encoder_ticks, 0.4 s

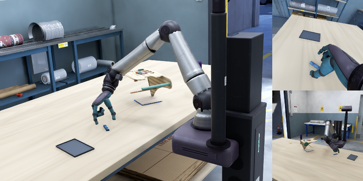R joints 17 38 27 91 32 58 -72, 497 167 48, -38 16 -91, 39 92 0, 48, tips 16 4 124, 15 90 125, 7 43 74, -10 40 66, -21 39 59. Torso joints 498. Base. Camera -556 1250 622, 60 -75 -28, -79 -60 -6
2237,2480,2357,3088,2411,2712,1229,48,16,4,124,15,90,125,7,43,74,-10,40,66,-21,39,59,498,0,0,2048

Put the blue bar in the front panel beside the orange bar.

2228,2336,2352,3282,2501,2399,1289,48,15,4,124,15,90,125,7,43,74,-10,40,66,-21,39,60,498,0,0,2048
